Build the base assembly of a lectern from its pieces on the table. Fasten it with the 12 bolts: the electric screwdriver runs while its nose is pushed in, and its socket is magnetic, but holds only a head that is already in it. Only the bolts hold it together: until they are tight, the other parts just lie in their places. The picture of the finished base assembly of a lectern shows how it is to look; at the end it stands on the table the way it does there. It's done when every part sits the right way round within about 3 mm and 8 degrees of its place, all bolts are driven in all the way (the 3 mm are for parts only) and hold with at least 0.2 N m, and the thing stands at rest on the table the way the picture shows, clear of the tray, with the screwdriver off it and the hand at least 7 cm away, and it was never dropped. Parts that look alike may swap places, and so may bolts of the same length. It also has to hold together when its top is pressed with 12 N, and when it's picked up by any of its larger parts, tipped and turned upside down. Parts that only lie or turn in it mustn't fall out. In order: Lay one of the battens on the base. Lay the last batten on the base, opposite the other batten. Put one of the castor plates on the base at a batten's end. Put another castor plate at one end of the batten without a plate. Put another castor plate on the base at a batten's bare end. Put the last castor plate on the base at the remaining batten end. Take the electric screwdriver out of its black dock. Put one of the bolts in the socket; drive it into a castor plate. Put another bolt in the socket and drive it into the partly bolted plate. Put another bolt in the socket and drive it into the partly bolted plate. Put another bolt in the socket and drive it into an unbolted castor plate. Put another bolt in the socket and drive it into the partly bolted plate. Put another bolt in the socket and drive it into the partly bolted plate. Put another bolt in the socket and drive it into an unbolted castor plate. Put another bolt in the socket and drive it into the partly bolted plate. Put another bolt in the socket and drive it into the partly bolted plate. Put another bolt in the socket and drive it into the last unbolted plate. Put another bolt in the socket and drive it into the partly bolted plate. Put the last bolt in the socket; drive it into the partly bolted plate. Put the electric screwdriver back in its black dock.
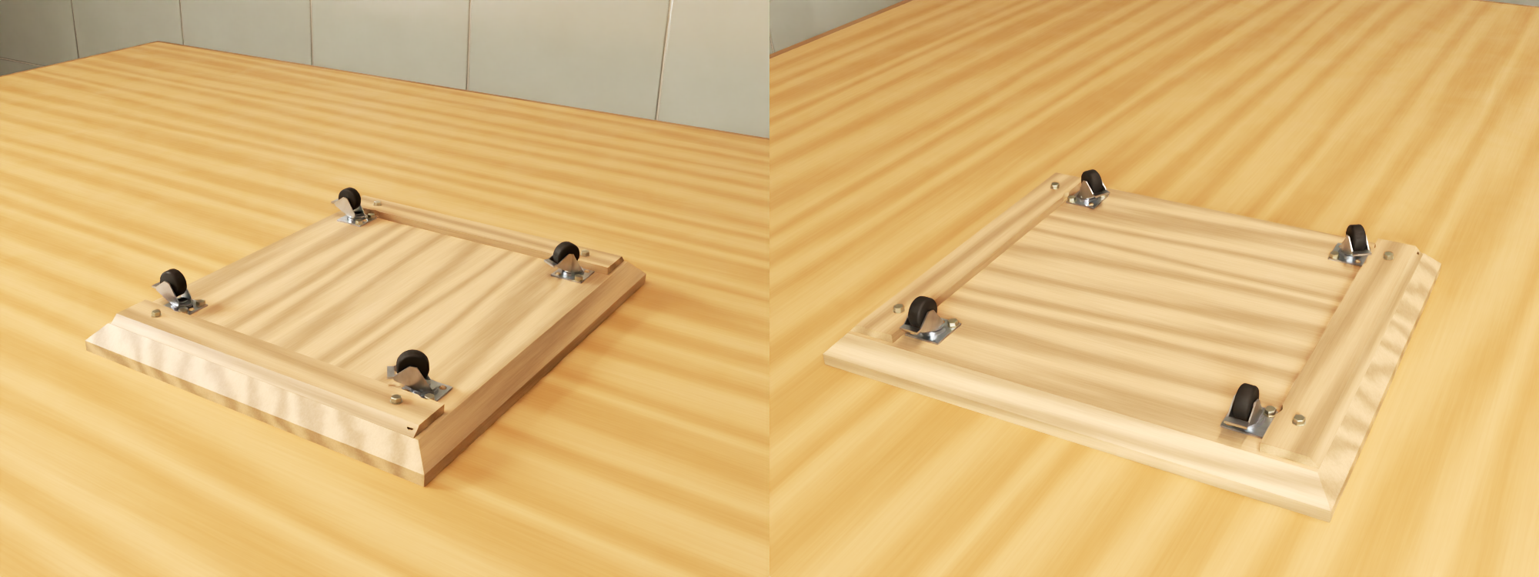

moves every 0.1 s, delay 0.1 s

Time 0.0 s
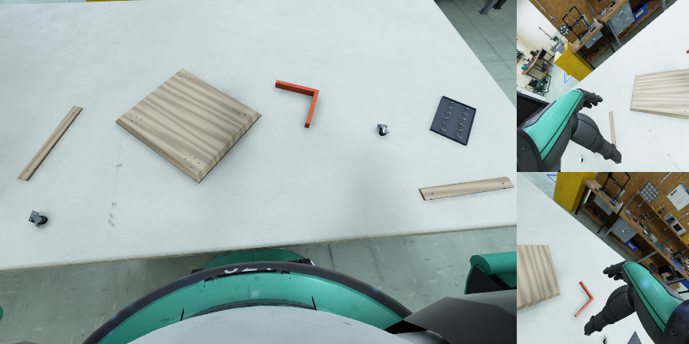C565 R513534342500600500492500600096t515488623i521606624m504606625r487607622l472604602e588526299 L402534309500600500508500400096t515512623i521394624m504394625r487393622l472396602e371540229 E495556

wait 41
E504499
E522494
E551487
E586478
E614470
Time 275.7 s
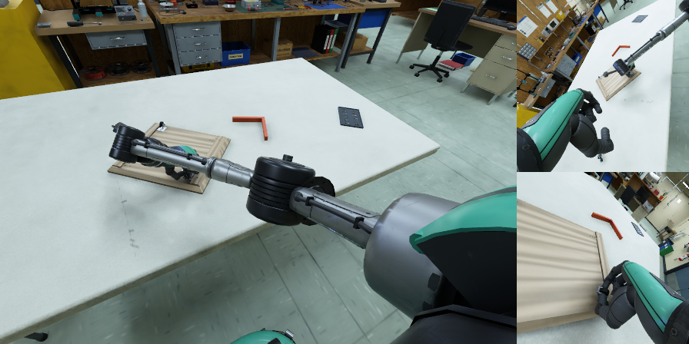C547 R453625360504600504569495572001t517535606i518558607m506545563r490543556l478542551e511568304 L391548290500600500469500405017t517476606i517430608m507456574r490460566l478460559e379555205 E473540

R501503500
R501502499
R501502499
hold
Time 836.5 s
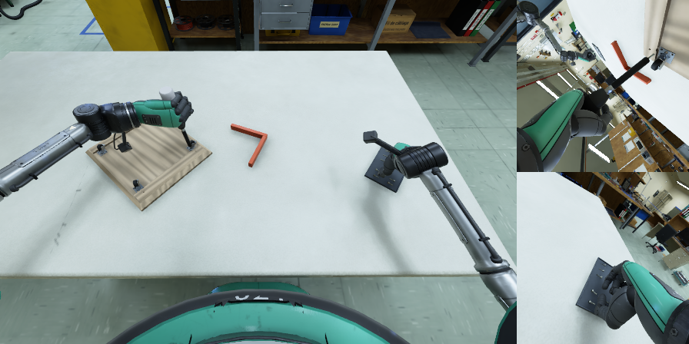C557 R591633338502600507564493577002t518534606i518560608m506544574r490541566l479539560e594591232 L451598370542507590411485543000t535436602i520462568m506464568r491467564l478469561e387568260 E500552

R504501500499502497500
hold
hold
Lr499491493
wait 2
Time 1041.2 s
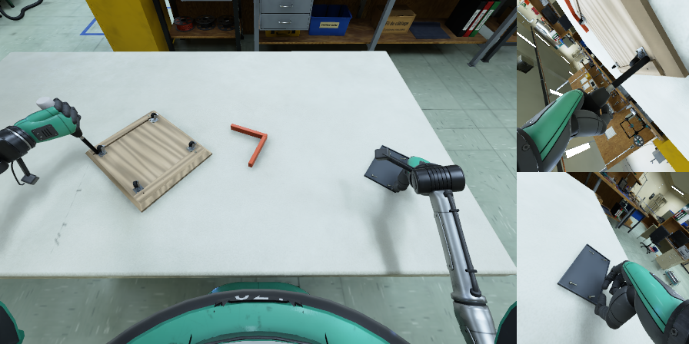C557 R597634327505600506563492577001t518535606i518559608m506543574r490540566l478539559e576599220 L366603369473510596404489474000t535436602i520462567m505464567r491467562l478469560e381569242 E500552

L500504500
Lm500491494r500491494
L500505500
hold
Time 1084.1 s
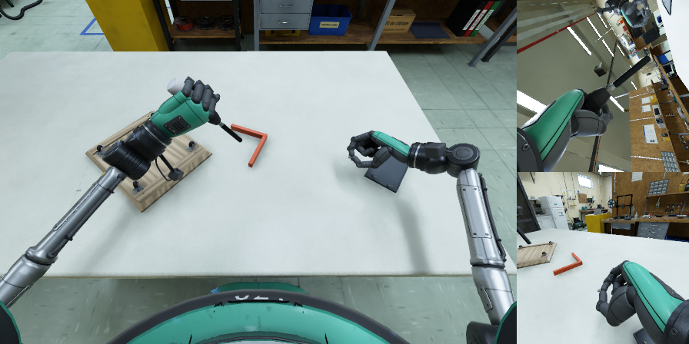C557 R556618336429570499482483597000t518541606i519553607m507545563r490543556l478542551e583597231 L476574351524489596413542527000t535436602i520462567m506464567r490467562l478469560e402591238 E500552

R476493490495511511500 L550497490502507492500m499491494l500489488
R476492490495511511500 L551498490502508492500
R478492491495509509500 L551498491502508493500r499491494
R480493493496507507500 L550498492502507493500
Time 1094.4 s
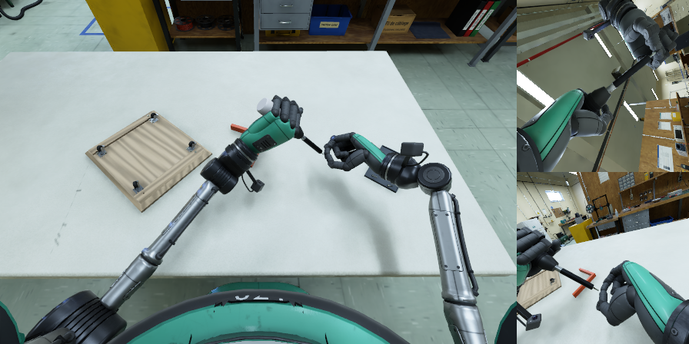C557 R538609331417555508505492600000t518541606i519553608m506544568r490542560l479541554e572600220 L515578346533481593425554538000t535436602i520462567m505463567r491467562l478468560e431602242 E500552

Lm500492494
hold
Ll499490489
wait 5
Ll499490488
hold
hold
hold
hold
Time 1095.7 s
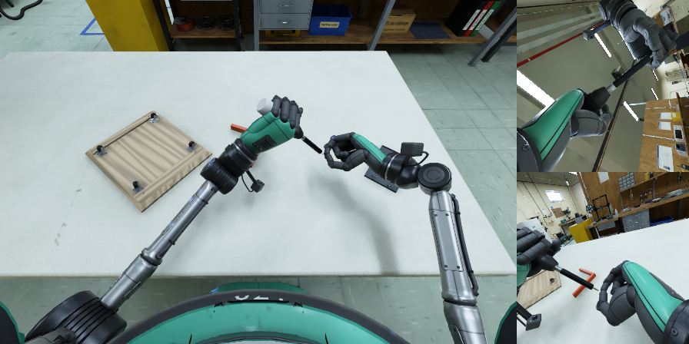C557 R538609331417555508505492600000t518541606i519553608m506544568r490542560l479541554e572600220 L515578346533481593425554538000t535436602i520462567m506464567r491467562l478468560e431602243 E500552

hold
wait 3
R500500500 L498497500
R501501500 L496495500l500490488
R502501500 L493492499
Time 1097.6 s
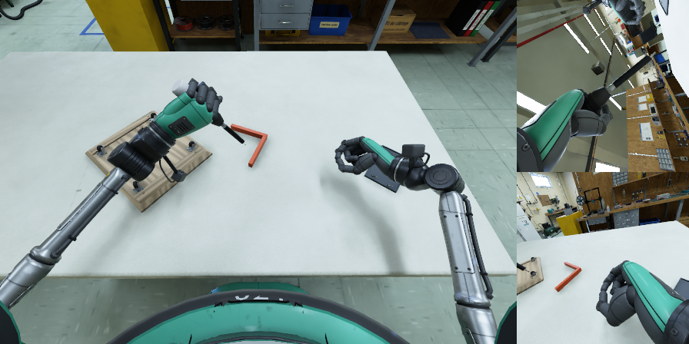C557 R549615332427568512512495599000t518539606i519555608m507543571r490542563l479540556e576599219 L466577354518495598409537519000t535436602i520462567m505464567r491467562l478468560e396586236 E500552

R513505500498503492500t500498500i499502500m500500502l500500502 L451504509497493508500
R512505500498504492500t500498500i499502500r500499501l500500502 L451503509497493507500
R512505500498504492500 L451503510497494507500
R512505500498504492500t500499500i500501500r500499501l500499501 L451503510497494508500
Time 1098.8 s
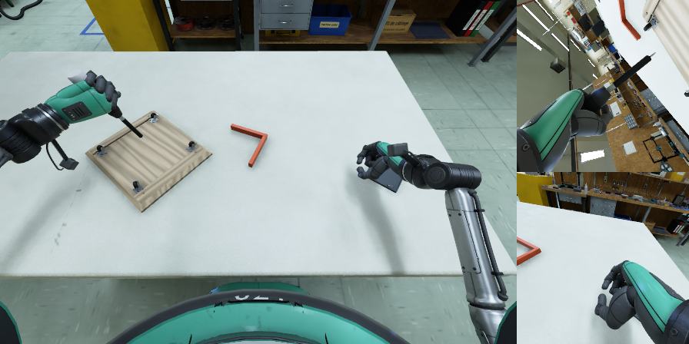C557 R567624333459590513526497597002t517535606i518560608m507544574r490540566l478539559e580598219 L401583367490507599401505490000t535436602i520462567m505464567r491467562l478468560e378564236 E500552

R513505502498504492500 L452504509497494508500r498491494
R513505502498504492500 L451505509497494507500
R513506501498503492500 L452506510497493507500
R513506501498503492500 L456508509497494507500r499491493
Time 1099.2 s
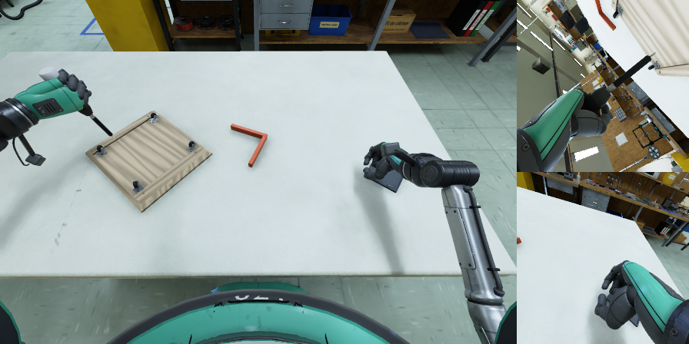C557 R573626334471595513531497595002t517535606i518560608m507544574r490540566l478539559e580598221 L380585372481509598402493481000t535436602i520462567m505464567r491467563l478468560e376560240 E500552

R513507501498504491500 L462509507497495506500
R513507501498504491500 L476512504498496503500
R512507500498504492500 L490515501499498501500
R513506500498504492500 L498515500
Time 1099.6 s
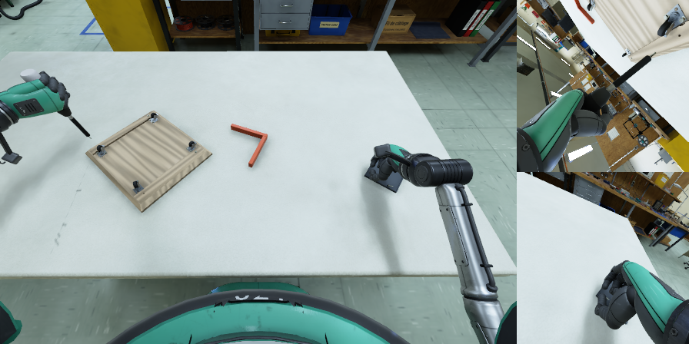C557 R579629334484598511535495593002t517535606i518560608m507544574r490540566l478539559e580598222 L366590374474509596404486475000t535436602i520462567m505464567r491467562l478468560e378562245 E500552

R514506501498503492500 L500511500l499490487
R513506502498503492500 L501509500
R512506501498504492500 L500507500m500491494
R509505500499503493500 L500505500
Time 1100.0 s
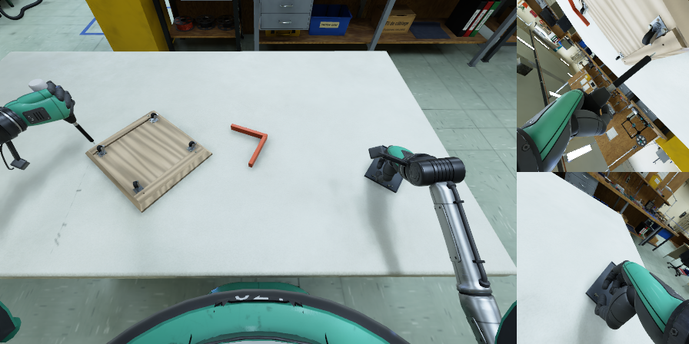C557 R585632334496600508540494592002t517535606i518560608m507544574r490540566l478539559e580598224 L366596375474509596404486475000t535436602i520462567m505464567r491467562l478469560e380565246 E500552

R507503500499502494500 L500503499499500500500
R504502500
Ll500490488
L501499500
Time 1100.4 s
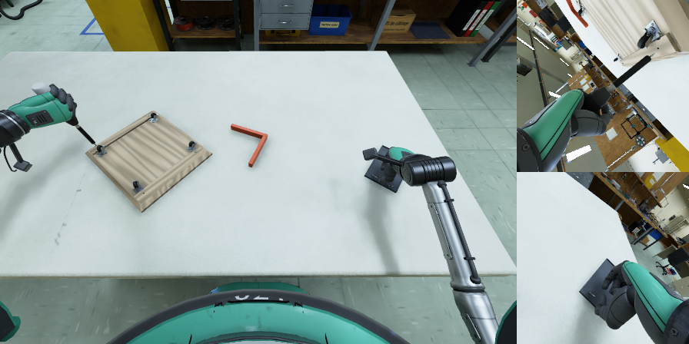C557 R588634334503600507542492591002t517535606i518560608m507544574r490540566l478539559e580598224 L366597374474510596404485475000t535436602i520462567m506464567r491467562l478469560e380565246 E500552

hold
hold
hold
hold
Lm500491495
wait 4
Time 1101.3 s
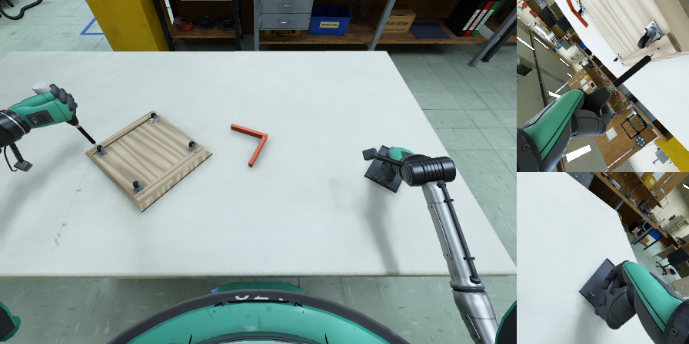C557 R587634334503600507542492591002t517535606i518560608m507544574r490540566l478539559e580598224 L366597375474510596404485475000t535436602i520462567m506463567r491467562l478469560e380565246 E500552

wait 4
L500500498m499492494
L500500497r499491494
L500500498
hold
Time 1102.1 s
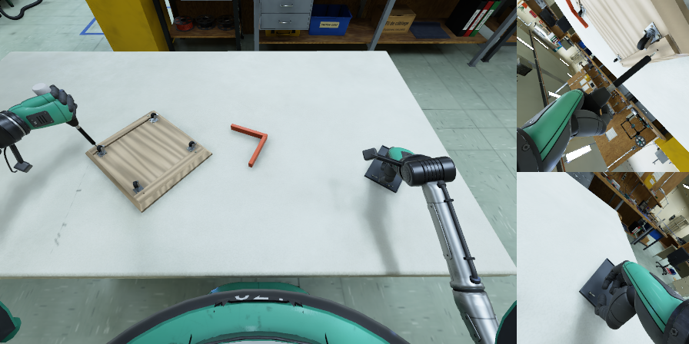C557 R587634334503600507542492591002t517535606i518560608m507544574r490540566l478539559e580598224 L366597374474510596404485475000t535436602i520462567m505464567r491467562l478469560e380565246 E500552

L500500500l500490489
hold
L500500499i501493489
L501500499
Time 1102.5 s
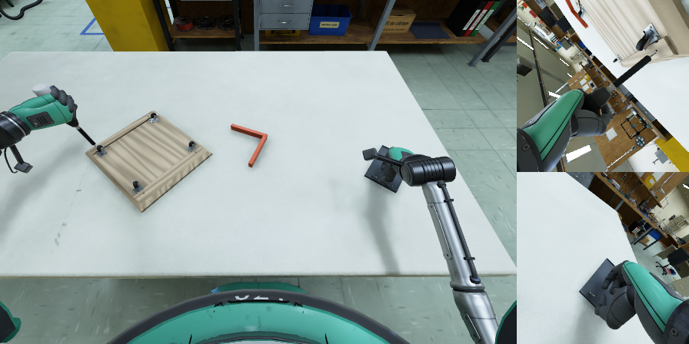C557 R587634334503600507542492591002t517535606i518560608m507544574r490540566l478539559e580598224 L366598374474510596404485475000t535436602i520462567m505464567r491467563l478468560e380565246 E500552

L501501499
L501500500
L501500501
L500500501
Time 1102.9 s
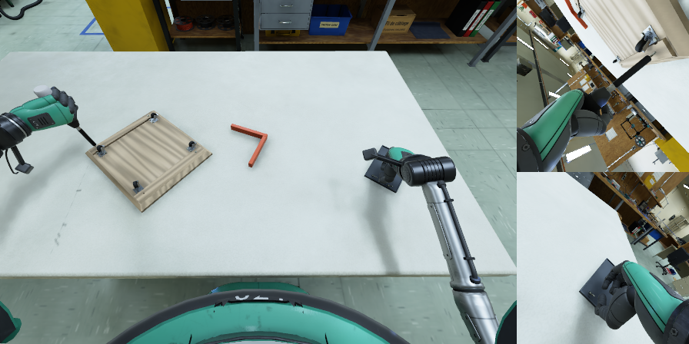C557 R588634334503600507542492591002t517535606i518560608m507544574r490540566l478539559e580598224 L366598374474510596404485475000t535436602i520462567m505464567r491467563l478468560e380566246 E500552

L499501500
L499501499
L499501498l499490488
L499501498
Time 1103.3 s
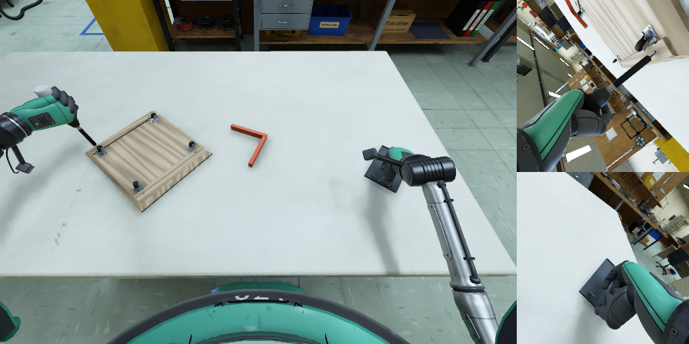C557 R587634335503600507542492591002t517535606i518560608m507544574r490540566l478539559e580598224 L366599374474510596404486475000t535436602i520462567m505464567r491467563l478468560e380566246 E500552

L500501498
L501501499i500492489
L502500500m500491494r498491493
L502500502
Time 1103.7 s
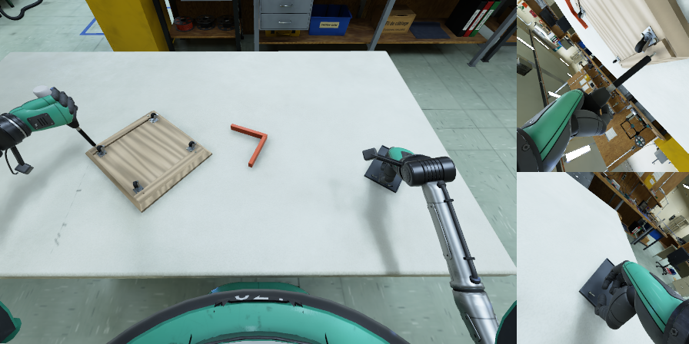C557 R587634335503600507542492591002t517535606i518560608m507544574r490540566l478539559e580598224 L366599374474510596404485475000t535436602i520462567m505464567r491467563l478468560e380565246 E500552

L501499502
L499499502
L499498500
L499498498
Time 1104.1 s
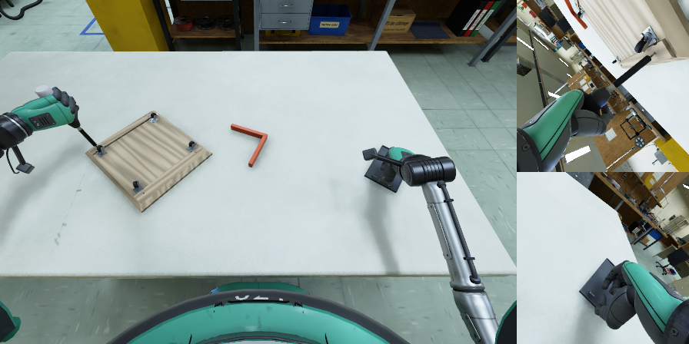C557 R588634334503600507542492591002t517535606i518560608m507544574r490540566l478539559e580598224 L366599374474510596404485475000t535436602i520462567m505463567r490467562l478468560e380566246 E500552

L500499498
Lr499491494
L500500500
L500500500
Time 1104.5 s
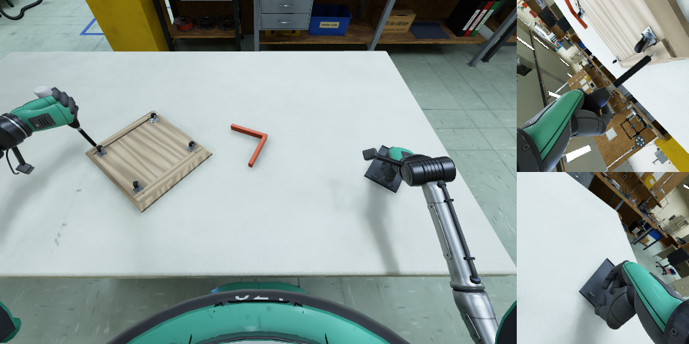C557 R587634334503600507542492591002t517535606i518560608m507544574r490540566l478539559e580598224 L366599374474510596404486475000t535436602i520462567m505463567r490467562l478468560e380566246 E500552

L500500500
hold
hold
Lr499491493l500490488
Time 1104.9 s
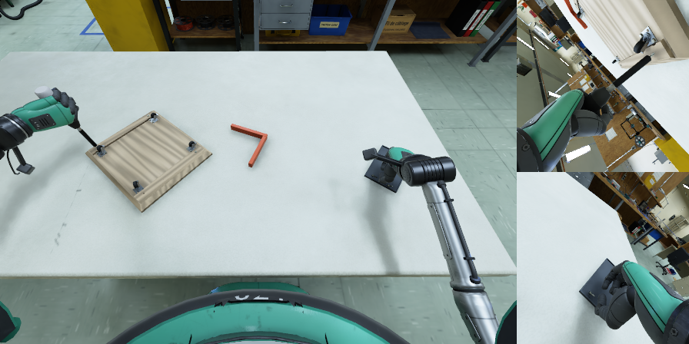C557 R587634334503600507542492591002t517535606i518560608m507544574r490540566l478539559e580598224 L366599374474510596404486475000t535436602i520462567m505463567r490467563l478468560e380566246 E500552

hold
hold
hold
hold
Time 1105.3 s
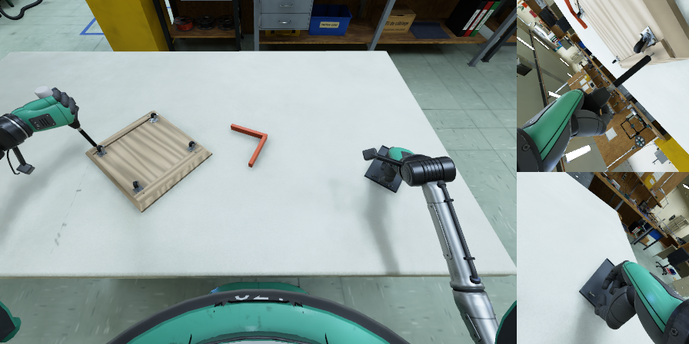C557 R587634334503600507542492591002t517535606i518560608m507544574r490540566l478539559e580598224 L366599374474510596404486475000t535436602i520462567m505463567r491467562l478468560e380566246 E500552

L500500499
L500501499
L500502499
L500502500
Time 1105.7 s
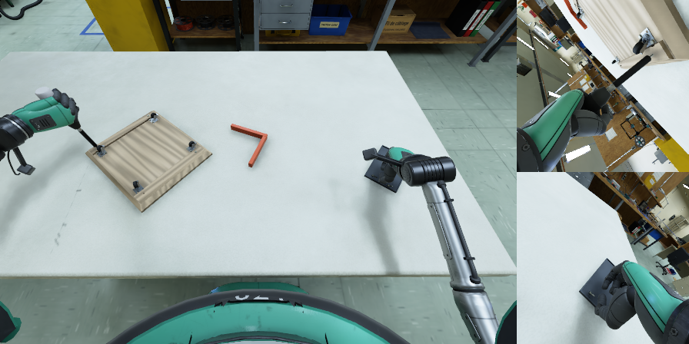C557 R587634334503600507542492591002t517535606i518560608m507544574r490540566l478539559e580598224 L366600374474510596404486475000t535436602i520462567m505463567r491467562l478468560e381566246 E500552

L500502500
L500501499
L500501499
hold
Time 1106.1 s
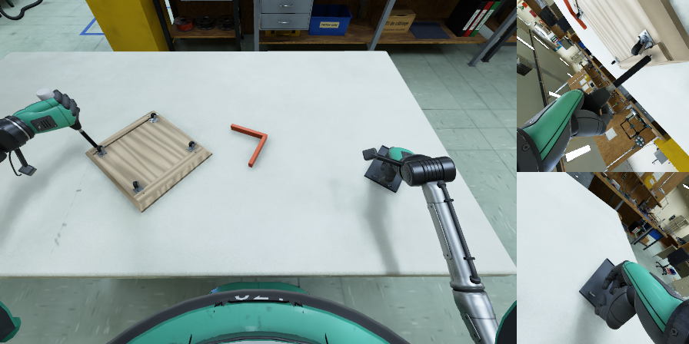C557 R587634335503600507542492591002t517535606i518560608m507544574r490540566l478539559e580598224 L366601374474510596404486475000t535436602i520462567m505463567r491467562l478468560e381567246 E500552

L500499500
hold
hold
hold
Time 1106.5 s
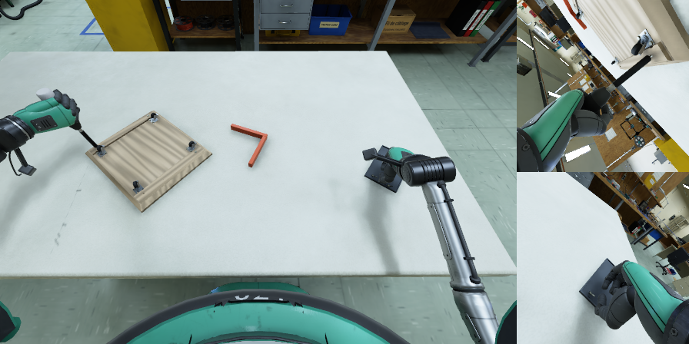C557 R587634334503600507542492591002t517535606i518560608m507544574r490540566l478539559e580598224 L366600374474510596404486475000t535436602i520462567m505463567r491467562l478468560e381567246 E500552

hold
hold
hold
hold
hold
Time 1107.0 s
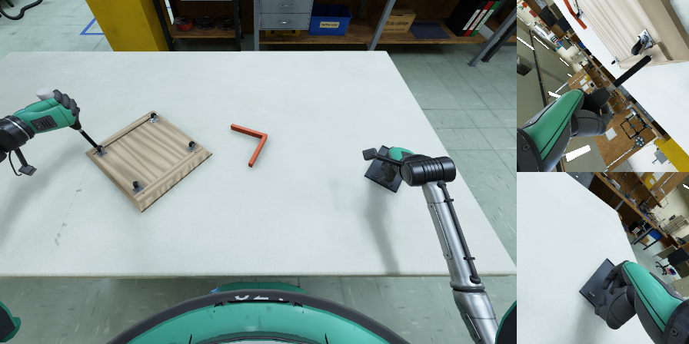C557 R587634334503600507542492591002t517535606i518560608m507544574r490540566l478539559e580598224 L366600374474510596404486475000t535436602i520462567m505463567r491467562l478468560e381567246 E500552

Lr500491494
hold
L500501500
L499502500
L499504500
L500505500r499491493
hold
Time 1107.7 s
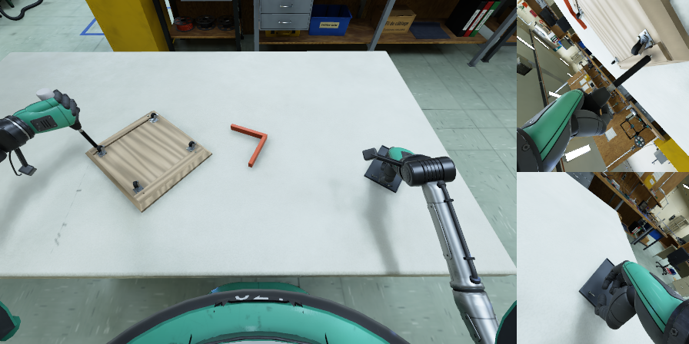C557 R587634335503600507542492591002t517535606i518560608m507544574r490540566l478539559e579598224 L365601374474510596404486475000t535436602i520462567m505463567r491467563l478468560e381567247 E500552

Lr498491493
hold
hold
hold
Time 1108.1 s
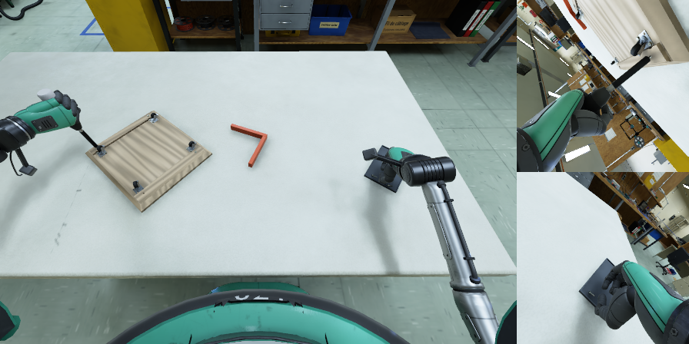C557 R587634335503600507542492591002t517535606i518560608m507544574r490540566l478539559e579598224 L365601374474511596404486475000t535436602i520462567m505463567r491467562l478468560e381567247 E500552

L499504499
hold
L500504500r499491494
L500505500
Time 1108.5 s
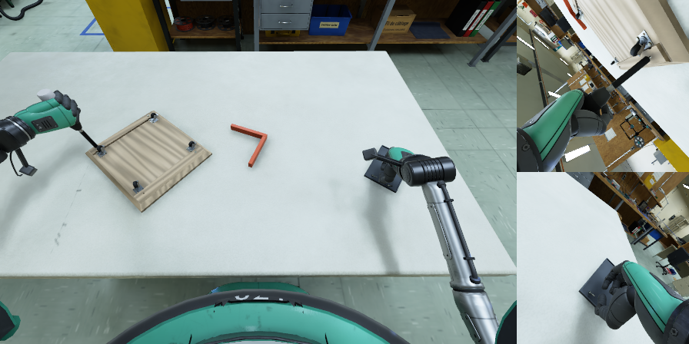C557 R587634335503600507542492591002t517535606i518560608m507544574r490540566l478539559e579598224 L365601374474511596404486475000t535436602i520462567m505463567r491467562l478468560e381567247 E500552

hold
hold
hold
hold
